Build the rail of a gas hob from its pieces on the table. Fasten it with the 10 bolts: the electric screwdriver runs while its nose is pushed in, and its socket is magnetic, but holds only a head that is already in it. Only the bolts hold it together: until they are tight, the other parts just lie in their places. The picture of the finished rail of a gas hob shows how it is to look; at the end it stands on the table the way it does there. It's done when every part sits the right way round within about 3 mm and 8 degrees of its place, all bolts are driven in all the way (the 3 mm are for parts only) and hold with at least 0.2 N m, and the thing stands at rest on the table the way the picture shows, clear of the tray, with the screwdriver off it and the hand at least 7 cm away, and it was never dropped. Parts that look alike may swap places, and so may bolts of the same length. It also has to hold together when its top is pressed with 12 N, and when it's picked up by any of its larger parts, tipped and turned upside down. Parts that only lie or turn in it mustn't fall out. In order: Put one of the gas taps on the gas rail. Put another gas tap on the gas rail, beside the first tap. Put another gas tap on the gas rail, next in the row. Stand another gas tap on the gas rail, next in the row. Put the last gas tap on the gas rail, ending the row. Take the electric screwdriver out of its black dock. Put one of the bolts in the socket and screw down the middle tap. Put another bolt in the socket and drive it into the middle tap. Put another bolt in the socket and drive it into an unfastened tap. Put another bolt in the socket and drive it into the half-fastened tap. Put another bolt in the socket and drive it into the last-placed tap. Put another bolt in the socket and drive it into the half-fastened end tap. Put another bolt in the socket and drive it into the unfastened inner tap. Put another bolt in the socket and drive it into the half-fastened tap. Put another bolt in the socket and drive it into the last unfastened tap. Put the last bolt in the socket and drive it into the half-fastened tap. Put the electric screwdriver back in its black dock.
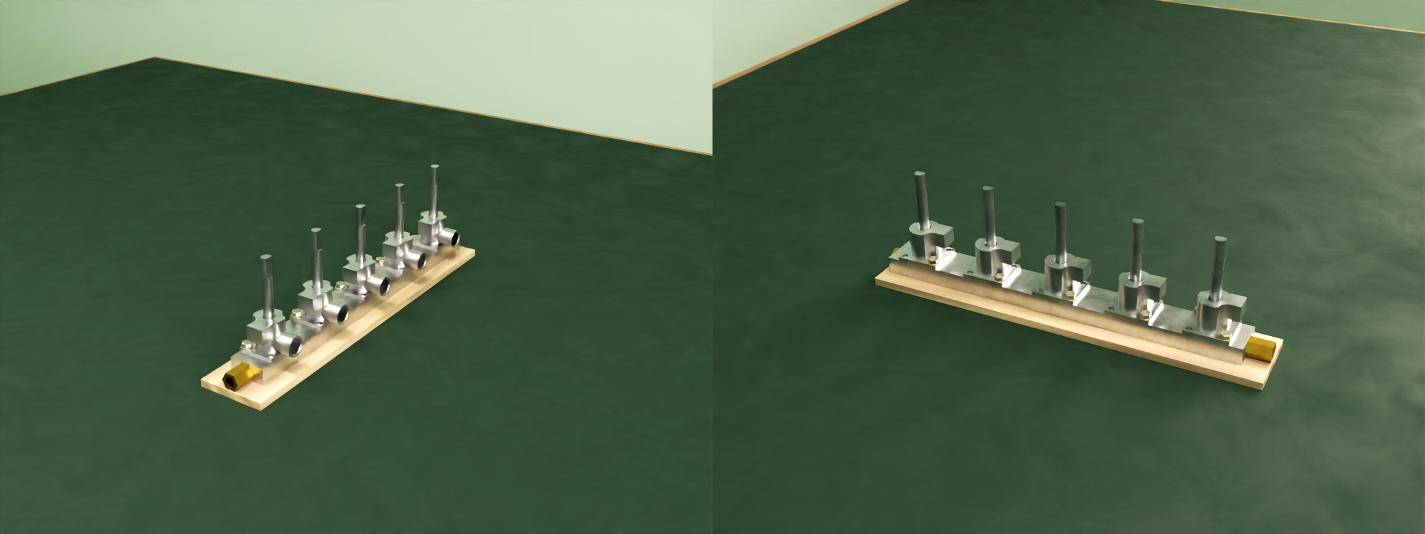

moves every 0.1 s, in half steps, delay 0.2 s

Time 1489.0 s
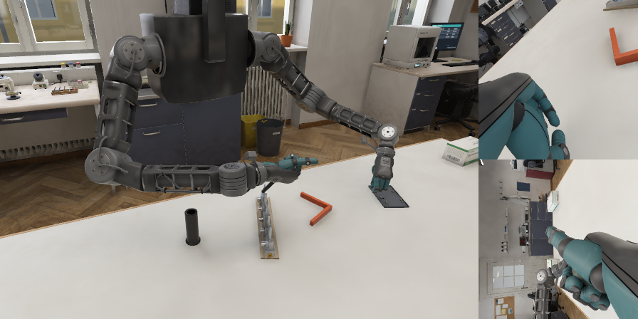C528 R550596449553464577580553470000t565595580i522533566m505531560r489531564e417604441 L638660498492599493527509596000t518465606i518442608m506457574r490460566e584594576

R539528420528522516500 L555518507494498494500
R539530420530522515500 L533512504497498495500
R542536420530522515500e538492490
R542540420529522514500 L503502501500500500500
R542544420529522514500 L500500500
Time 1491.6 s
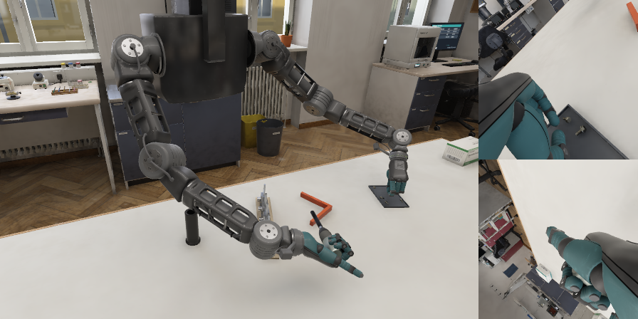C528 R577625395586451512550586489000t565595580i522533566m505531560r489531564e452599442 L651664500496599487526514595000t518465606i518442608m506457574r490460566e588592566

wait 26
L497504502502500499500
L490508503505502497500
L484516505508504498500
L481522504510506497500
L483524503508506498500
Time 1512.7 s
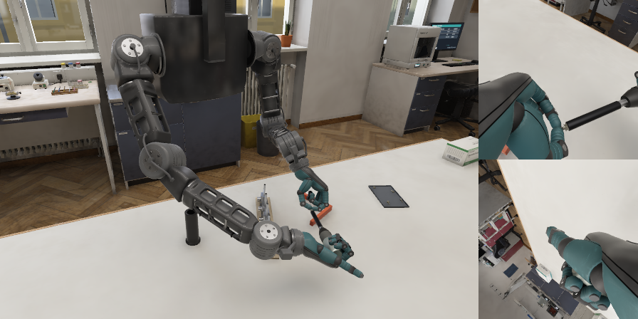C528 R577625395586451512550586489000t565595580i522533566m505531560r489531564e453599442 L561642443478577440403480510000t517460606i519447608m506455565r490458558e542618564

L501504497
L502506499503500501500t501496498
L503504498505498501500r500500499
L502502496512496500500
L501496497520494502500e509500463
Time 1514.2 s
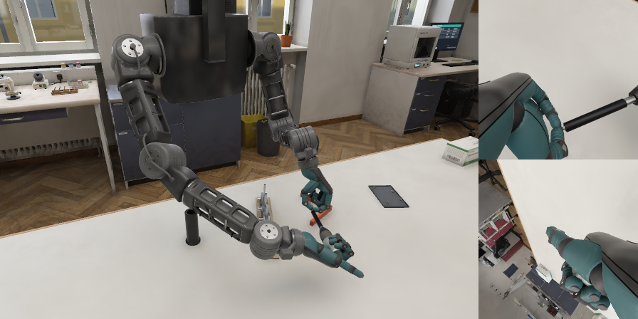C528 R577625395586451512550586489000t565595580i522533566m505531560r489531564e453599442 L561641442464583457408461501000t518460606i519447608m506455565r490457557e550616551

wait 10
Li500503499
hold
hold
Lt500497498i500502499m500500501r500500501
Lt500498498m500501502r500501502
L499500505i500501499m500501503r500501503
L498502513
L500504523t500498499m500500502r500501502
L500504528m500500502r500501502
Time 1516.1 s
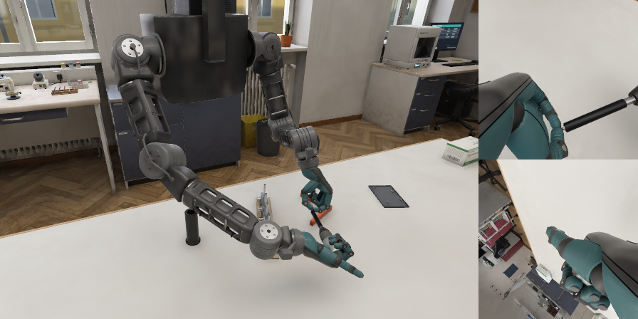C528 R577625395586451512550586489000t565595580i522533566m505531560r489531564e452599442 L561642443464583457408460501000t517461606i519446608m506456567r490458559e550617553

L499504522t500500501m500500502
L501500497m500500502
Lr500500501
hold
Lm500500501
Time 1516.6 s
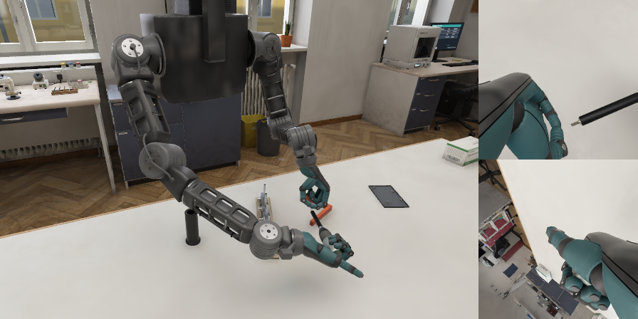C528 R577625395586451512550586489000t565595580i522533566m505531560r489531564e453599442 L561642446464583457408460501000t517460606i519447608m507456570r490459562e549617556

R501500502
hold
hold
hold
L501500502r500500501
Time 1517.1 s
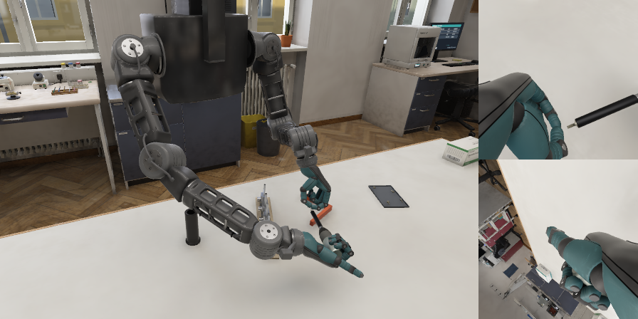C528 R577625395586451512550586489000t565595580i522533566m505531560r489531564e453599442 L561642446464583457408460501000t517460606i519447608m507457570r490459562e549617556

L499500505
L499500510
L501502513
L502502511
L500500504
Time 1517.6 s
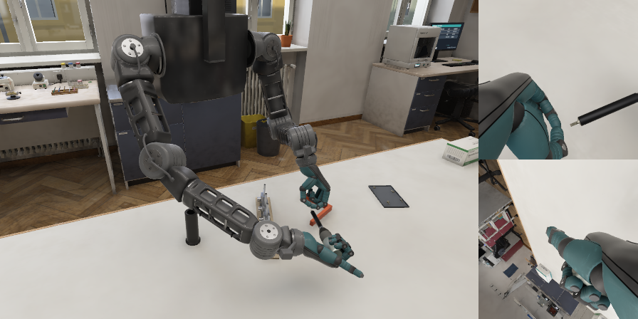C528 R577625395586451512550586489000t565595580i522533566m505531560r489531564e453599442 L560642448464583457408460500000t517460606i519447608m507457570r490459563e549617558

hold
hold
hold
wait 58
R500492504498498501500 L500498504500506500500t500501500m500500501
R498482513496496500500 L501496509500514500500t500503500i500498500m500500502r500500501
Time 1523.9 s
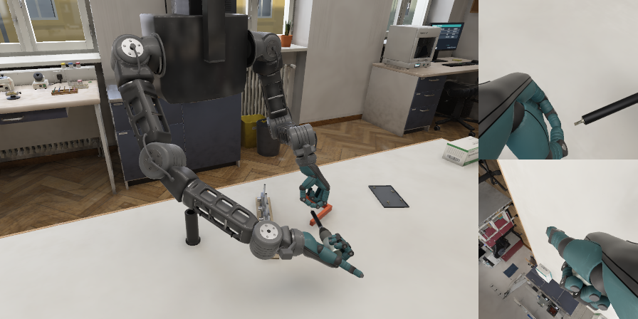C528 R577625395586451512550586489000t565595580i522533566m505531560r489531564e453599442 L560642449464583457408460501000t517460606i519447608m507457570r490459563e549617558

R493464525493494500500 L502492515499526498500t500504500i499495500r500500503
R486444540487490498500 L504488523496540498500t500504500m500500502
R481432550482486497500 L504484530496552498500m499500502
R478428559476482495500 L505480532496556498500e559470547
R477430564475480493500 L504480530495556496500i500499500m500500501
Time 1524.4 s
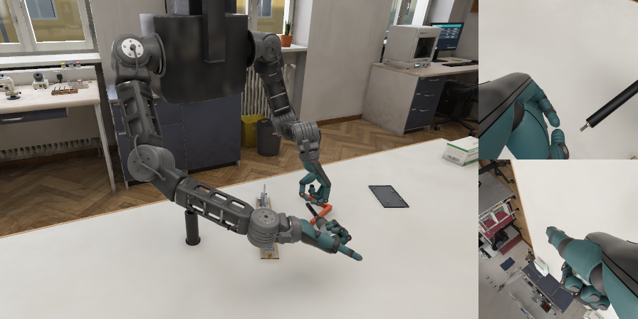C528 R574614403584451523553583484000t565595580i522533566m505531560r489531564e442601439 L560640454454583468412462528000t517464606i518442608m506457573r490459566e557614566

R477436569474480492500 L504482530495556496500
R478442573474480492500e461494485 L502484531496558498500
R480446577473478490500 L502484531496558498500
R476448579472478488500 L504482528496556498500
R472452583472478488500 L504480528496556498500
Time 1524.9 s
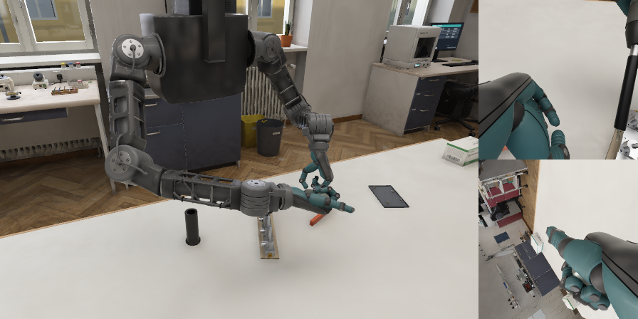C528 R568597423574455549562574475000t565595580i522533566m505531560r489531564e430600435 L561635464446584492437467570001t517465606i518441608m507457574r490459566e572604575

R469458587471478489500e471496494 L501482530496558498500
R469462587471478486500 L498484529496558498500
R471466586472478484500e482502501 L500482528498556497500
R472470588472478484500 L501480530498556497500
R470474589471478482500 L500482532496558498500
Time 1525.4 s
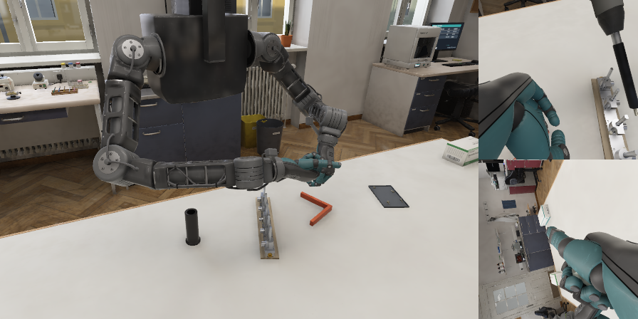C528 R559587448557463573576558470000t565595580i522533566m505531560r489531564e424600435 L561630472451586517481471594001t517465606i518441608m507457574r490459566e582596577

R470478589471478482500 L498484533496558498500
R470484591473480481500 L496484533495558496500
R468490592472480479500 L495482531495556496500
R468498592474480478500e497510515 L497482532498556497500
R470502596474480478500 L499482531498554497500
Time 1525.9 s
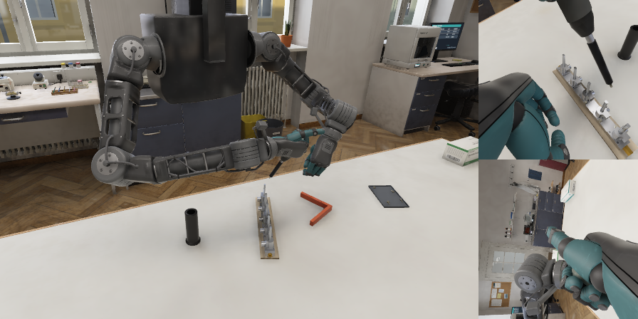C528 R550582473536477590590535474000t565595580i522533566m505531560r489531564e421602438 L561626482469588535531474592001t517465606i518441608m507457574r490459566e588590575

R471508593475482477500 L499486526499544498500
R470516591477482476500 L499490519499530498500
R471528586478484478500 L499496510500516500500
R473540578479486480500 L499498503500506500500
R474552563483490482500
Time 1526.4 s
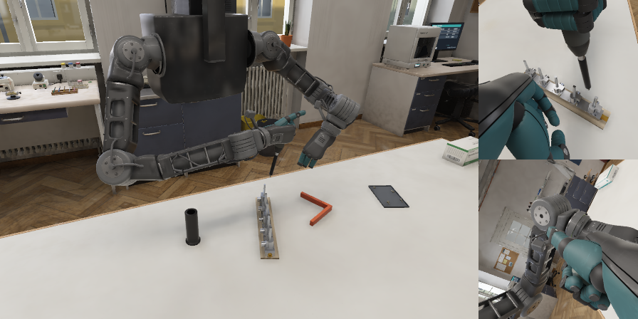C528 R542587498517493598598510484000t565595580i522533566m505531560r489531564e421607445 L561623488484589542560475576001t517465606i518441608m507457574r490459566e591588573

R476560546489492488500
R478562526493494492500
R483554510
R489542502497500499500
R497526499
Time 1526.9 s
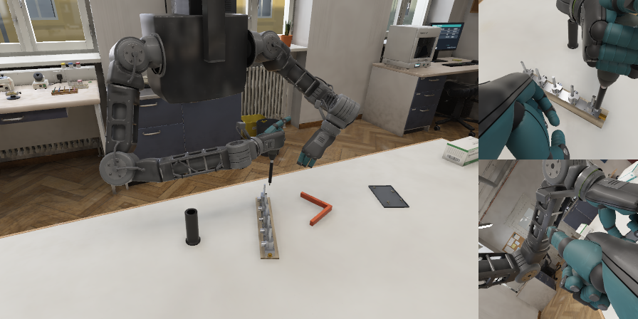C528 R535603509510500599599498490000t565595580i522533566m505531560r489531564e417612455 L561622488485589542560474576001t517465606i518441608m507457574r490459566e591588573

R502514499
hold
hold
hold
R500498500497500499500
hold
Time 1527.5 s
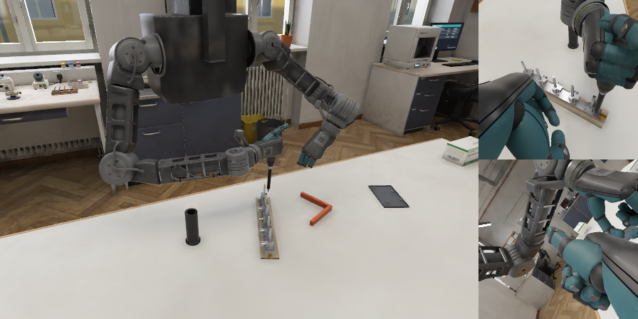C528 R535606509510500599599499490000t565595580i522533566m505531560r489531564e416613457 L561622488485589542560474576001t517465606i518441608m507457574r490459566e591588573

hold
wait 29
R499500498
R496502498500500500500
R493504495502500499500
R492506493502500496500
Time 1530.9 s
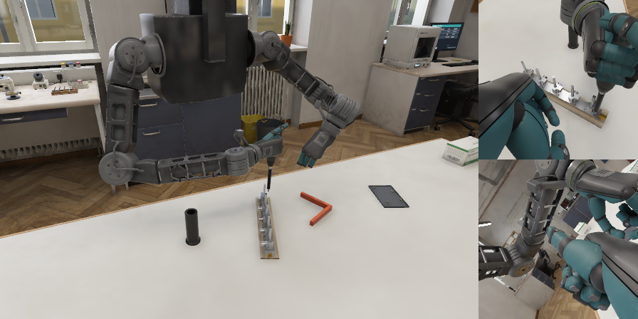C528 R534606509510500599599498490000t565595580i522533566m505531560r489531564e416613457 L561622488485589542560474576001t517465606i518441608m507457574r490459566e591588573

R492508493502500496500
R493510495
R495510496502500499500
R497510495
R498512497501500497500
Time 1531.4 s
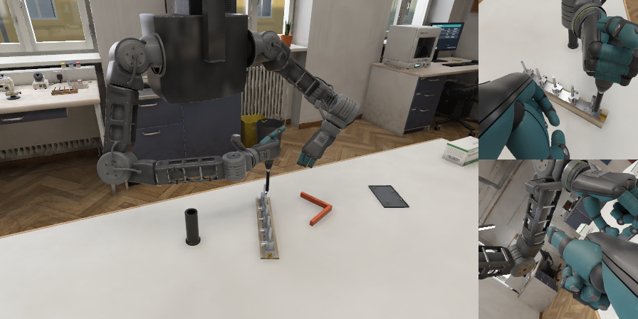C528 R532609507510498599599496490000t565595580i522533566m505531560r489531564e413613459 L561622488484589542560474576001t517465606i518441608m507457574r490459566e591588573

R500512500
R501510502e501500497
R500506500
R497506495
R495506496
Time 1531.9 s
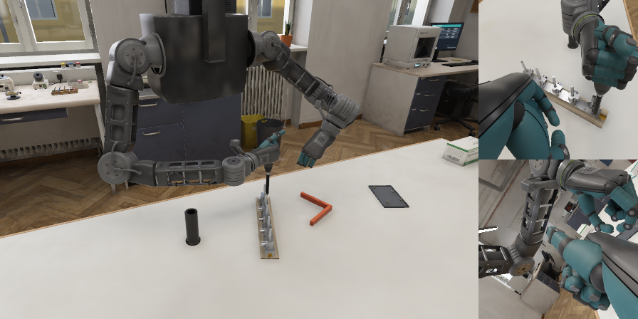C528 R532611507510497599599495490000t565595580i522533566m505531560r489531564e413614460 L561622488485589542560474576001t517465606i518441608m507457574r490459566e591588573

R495506496
R498506497
R499506498
R500504500
R503504501498500501500
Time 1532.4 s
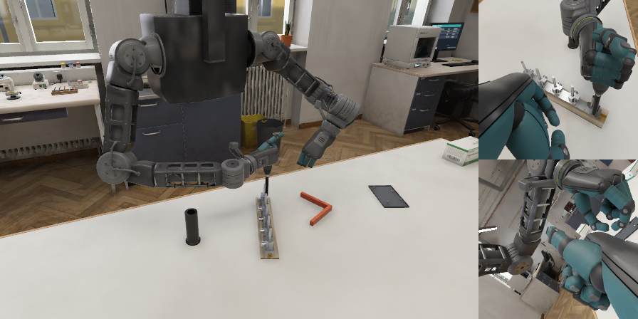C528 R531613506510497599599495490000t565596580i522533566m505531560r489531564e413614461 L561622488485589542560474576001t517465606i518441608m507457574r490459566e591588573

hold
R500500500
hold
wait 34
R502502503497500502500
R506504506495500503500
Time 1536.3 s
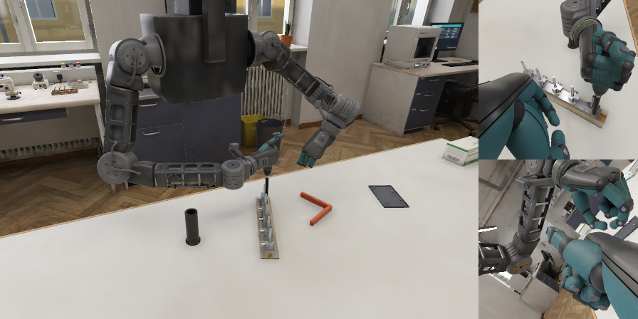C528 R532614506510497599599495490000t565596580i522533566m505531560r489531564e413614461 L561622488485589542560474576001t517465606i518441608m507457574r490459566e591588573

R507506505495500503500
R507506505496500505500
R505508504
R501508502
R498512501
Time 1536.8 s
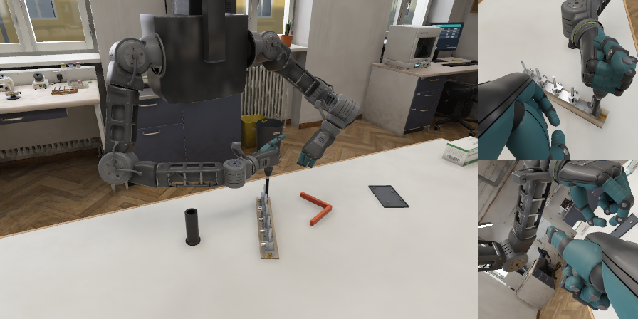C528 R533615508510500599599498490000t565596580i522533566m505531559r489531564e414614460 L561622488485589542560474576001t517465606i518441608m507457574r490459566e591588573

R497512499
R499512498
R500510500
R500508500500500500500 L500500500
hold
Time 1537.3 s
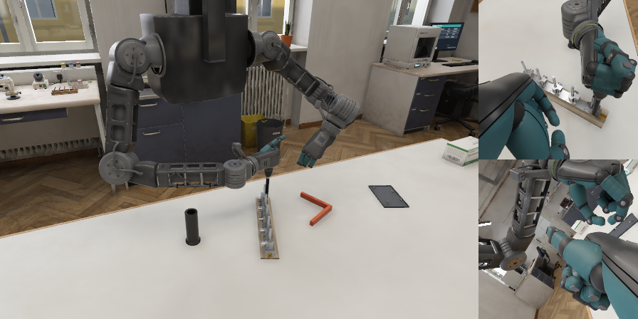C528 R533616508510501599599498490000t565595580i522533565m505531560r489531564e414614460 L561622488485589542560474576001t517465606i518441608m507457574r490459566e591588573

R499508498
hold
hold
R498508501
hold
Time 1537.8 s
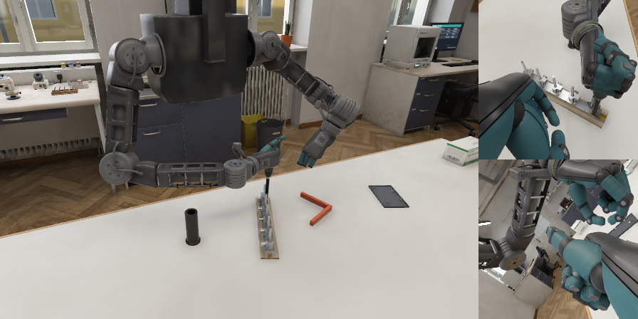C528 R533617508510501599599498490000t565596580i522533565m505531560r489531564e415614460 L561623488485589542560474576001t517465606i518441608m507457574r490459566e591588573

hold
R497508499
hold
R497508499
hold
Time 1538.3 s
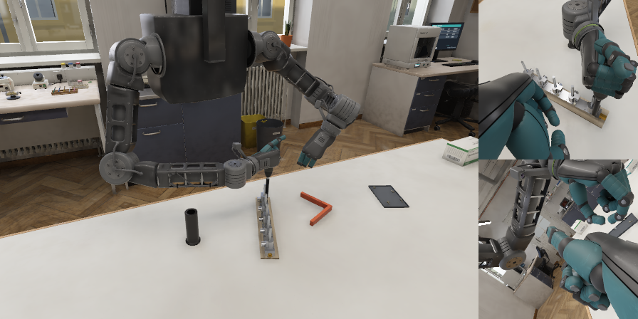C528 R533617508510501599599498490000t565596580i522533565m505531560r489531564e414614460 L561622488485589542560474576001t517465606i518441608m507457574r490459566e591588573

R499508498
hold
R499508498
hold
R499510498
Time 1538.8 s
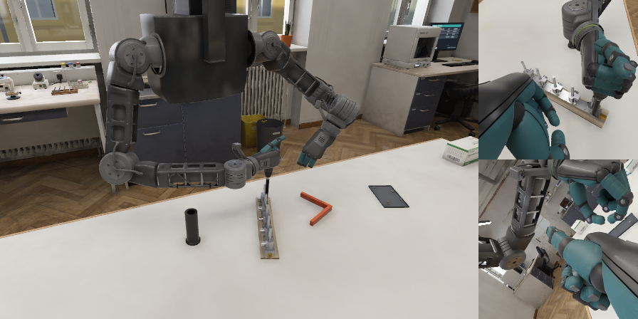C528 R533617508510501599599497490000t565596580i522533565m505531560r489531564e414614460 L561622488485589542560474576001t517465606i518441608m507457574r490459566e591588573

hold
hold
hold
R497508499
hold
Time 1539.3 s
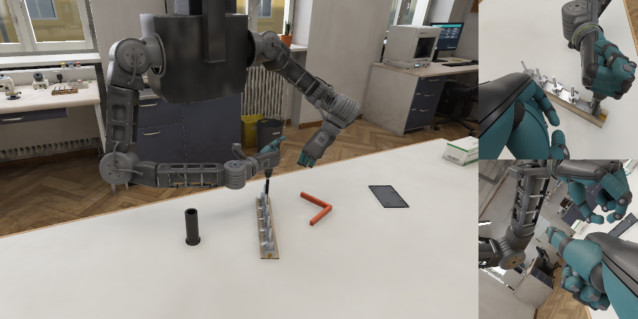C528 R533617508510501599599498490000t565596580i522533565m505531560r489531564e414614460 L561622488485589542560474576001t517465606i518441608m507457574r490459566e591588573

R497508499
hold
R499508498
Rr499503494
R499510498
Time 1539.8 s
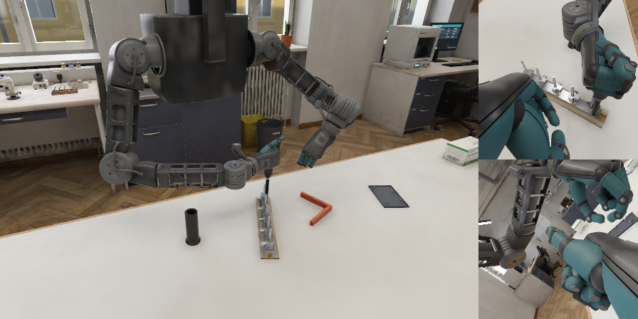C528 R533617508510501600600497490000t565595580i522533565m505531559r489531564e414614460 L561622488485589542560474576001t517465606i518441608m507457574r490459566e591588573

hold
R499508498
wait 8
R497506499
R497504499
R497500499
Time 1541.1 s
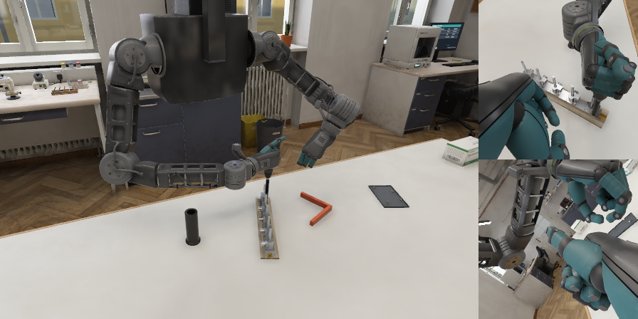C528 R533617508510501599599497490000t565595580i522533565m505531559r489531563e414614460 L561622488485589542560474576001t517465606i518441608m507457574r490459566e591588573

R499494498501498502500
R499492498501496502500
R497492499502496499500
R499492498500496500500
R499494498
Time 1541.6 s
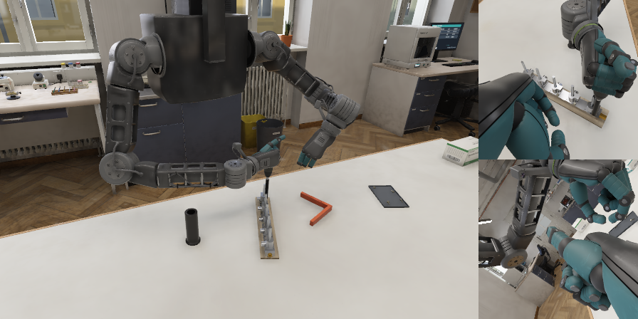C528 R532616508508500600600498492000t565596580i522533565m505531559r489531563e415614460 L561622488485589542560474576001t517465606i518441608m507457574r490459566e591588573

hold
hold
hold
hold
hold
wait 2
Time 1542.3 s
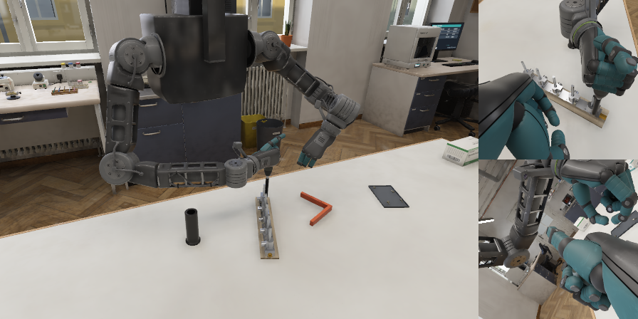C528 R532615508507500600600498493000t565596580i522533565m505531559r489531563e415614459 L561622488485589542560474576001t517465606i518441608m507457574r490459566e591588573

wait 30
R500494500
R500488500
R503478501
R505468501499502498500
R510458501500504500500
R513450499500504500500
R517444497e516490472
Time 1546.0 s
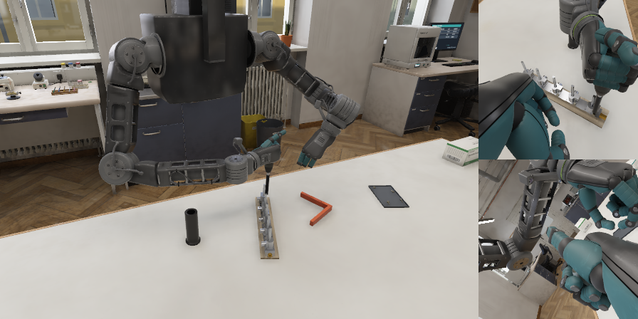C528 R533610508508500600600498492000t565596580i522533565m505531559r489531563e416613457 L561622488485589542560474576001t517465606i518441608m507457574r490459566e591588573

R521442497499502498500
R518454499
R512468500500502500500
R505484501
hold
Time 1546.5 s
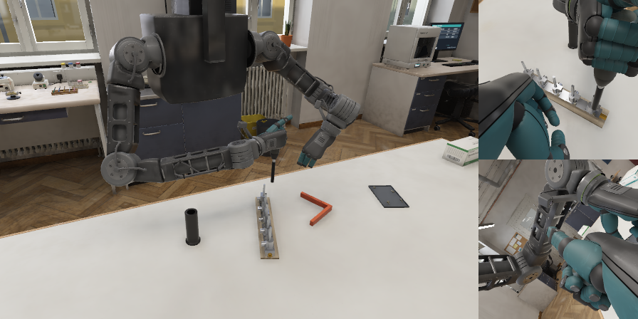C528 R538596508510500599599497490000t565596580i522533565m505531559r489531563e420611452 L561622488485589542560474576001t517465606i518441608m507457574r490459566e591588573

hold
R500500500498500501500
hold
hold
hold
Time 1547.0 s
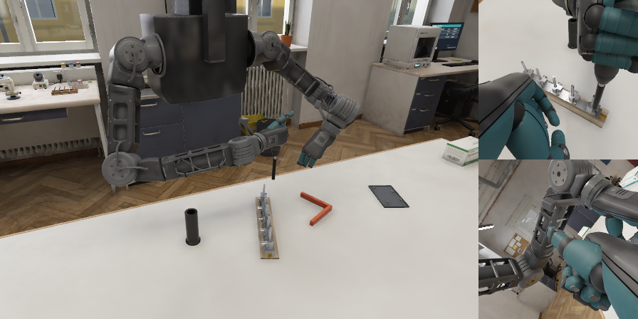C528 R538595508510500599599498490000t565596580i522533565m505531559r489531563e420611452 L561622488485589542560474576001t517465606i518441608m507457574r490459566e591588573

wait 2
R499498498 B504499498
B515497492
B530495483
B544493475
B553493470
B556494469
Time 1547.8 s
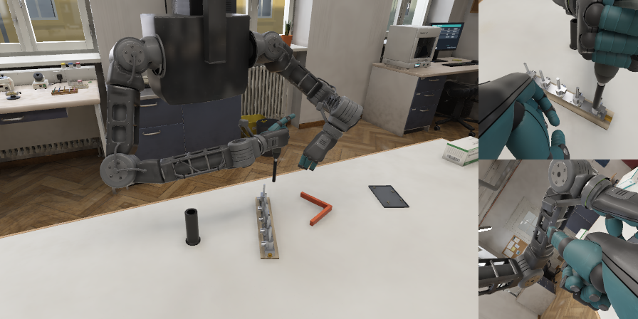C528 R541595495515500599599498485000t565596580i522533565m505531559r489531563e421611443 L564623474486589543563474573001t517465606i518441608m507457574r490459566e597588557

L500500500 B554495470
B547496474
B534498481
B518500490
hold
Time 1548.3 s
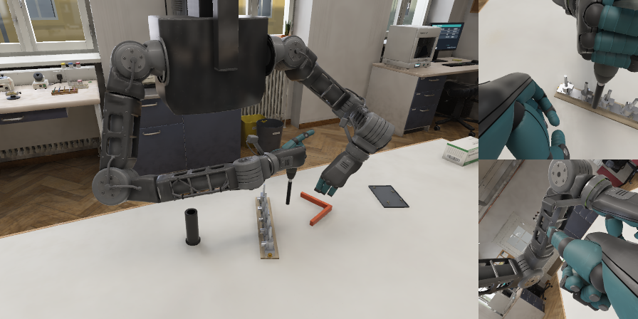C528 R549595464524500597597498476000t565596580i522533565m505531559r489531563e424611425 L569622441491589544570474567001t517465606i518441608m507457574r490459566e611588520

hold
hold
hold
hold
hold
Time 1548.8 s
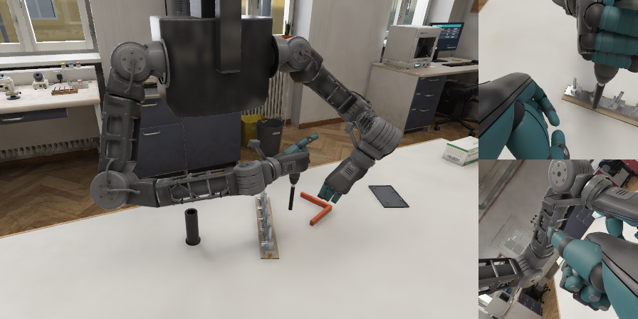C528 R549595463525500597597498475000t565596580i522533565m505531559r489531563e425611424 L569623439491589544571474566001t517465606i518441608m507457574r490459566e611588518

hold
hold
hold
hold
hold
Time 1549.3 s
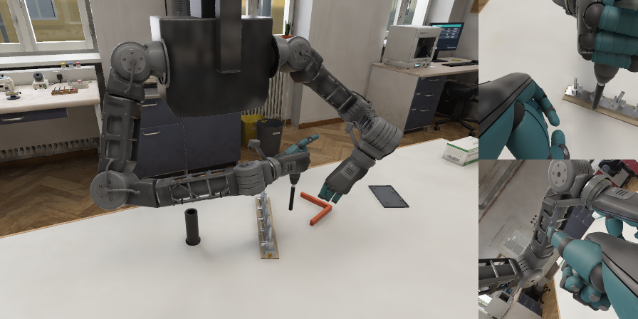C528 R550595462525500597597498475000t565596580i522533565m505531559r489531563e425611424 L570623439491589544571474566001t517465606i518441608m507457574r490459566e611588518

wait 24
R499500494496500500500 L504502502
R494500482490500499500 L515506510497500499500
R491502464480502498500 L532514519494502501500
R486504444468504493500 L549526532489504502500
R480506429458504492500 L562536543487504501500
R471508426452502493500 L572540549485504502500
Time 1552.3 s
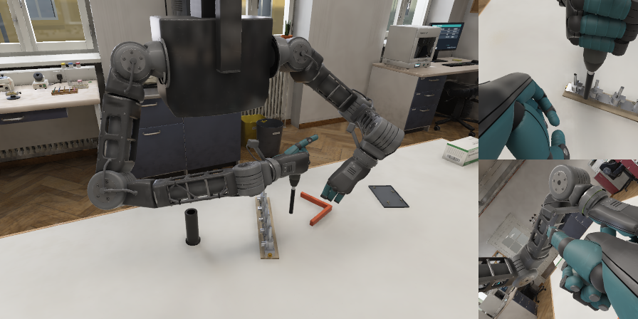C528 R548596457526509596596494474000t565596580i522533565m505531559r489531563e422608420 L574625442491591542572477566001t517465606i518441608m507457574r490459566e613584526

R466512429449502492500 L578540547485504502500
R462512434449500495500 L582540545485504502500
R463512436449498495500 L583540547485504502500e497466550
R465514439450498497500 L584544549484504500500
R467516443450496497500 L583546551484506500500
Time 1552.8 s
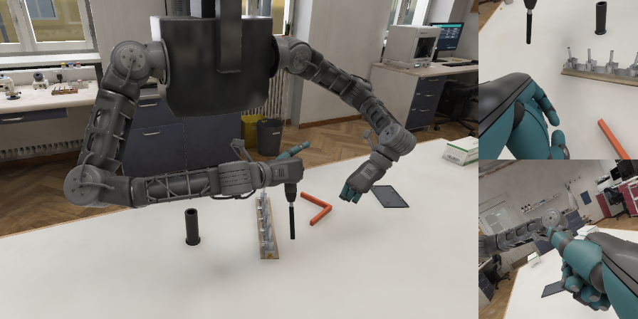C528 R539601436530552580595475481000t565596580i522533565m505531559r489531563e413599410 L597637455491596527575489566001t517465606i518441608m507457574r490459566e614572543

R469516446449494499500 L580544551487506501500
R470516448448494502500 L578540547487504501500
R469514451448494502500 L578538543484504500500
R469512454449492504500 L579540545484506500500
R466512457450490506500 L580542551486506499500
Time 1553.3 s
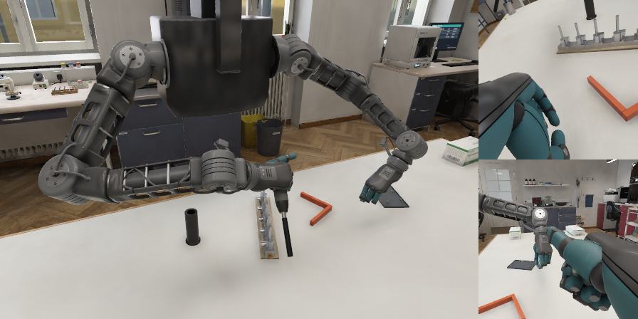C528 R531606421528580553595470496000t565596580i522533565m505531559r489531563e406590404 L616647467490598515577498564001t517465606i518441608m507457574r490459566e610573550

R466514457450490506500 L582540554486504499500
R463516459451488507500 L583538556485504502500
R464516461452488509500 L579538553485506502500
R465516463450486510500 L574536545486506499500
R467516466451486512500 L563532537488504500500
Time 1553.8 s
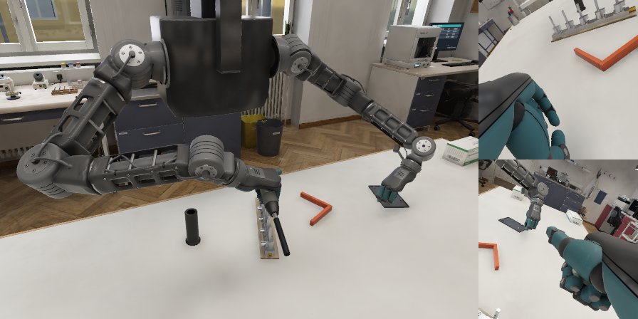C528 R520611407518598511596480520000t565596580i522533565m505531559r489531563e400583401 L640659482489599499580510559001t517465606i518441608m507457574r490459566e608579548

R465516467452486514500 L547524529493502500500
R465518467453484515500 L529516518497502499500
R463520468454484517500 L511508507499502498500
R462520471455484519500 L503502501
R462520471457484518500
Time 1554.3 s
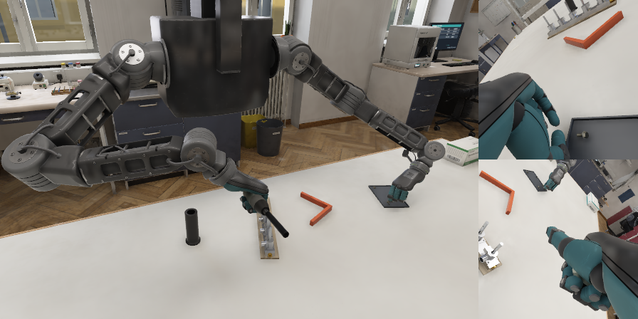C528 R511616398508596474593502536000t565596580i522533565m505531559r489531563e396577400 L651664488488599492581514557001t517465606i518441608m507457574r490459566e609583540

R465520472458482520500
R465520472457482522500
R463520473458482524500
R460522475460482523500
R458524476461482525500
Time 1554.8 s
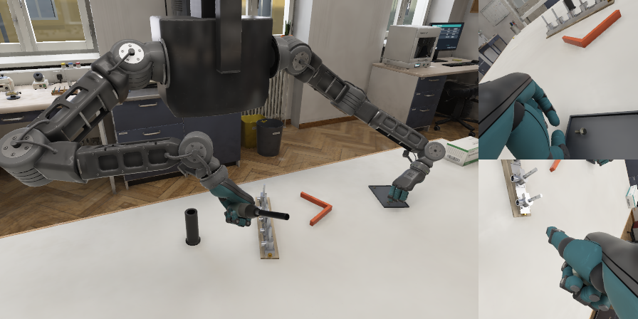C528 R500622388498577436581538543000t565596580i522533565m505531559r489531563e393575400 L651664488489599492581514556001t517465606i518441608m507457574r490459566e609583540

R461524476462482526500
R464522477463482528500
R462522478463482528500
R457524478464482530500
R457524481464484530500
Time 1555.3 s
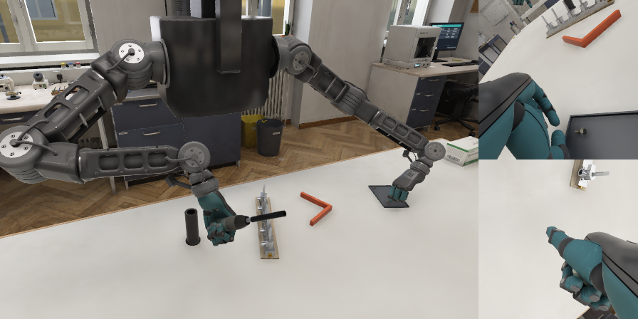C528 R490627381495551414563568538000t565596580i522533565m505531559r489531563e391575401 L651664488489599492581514556001t517465606i518441608m507457574r490459566e609583540

R460522484465484532500
R461522485468484532500e497500502
R460522486468484532500
R456522488466484533500
R452524493469486534500
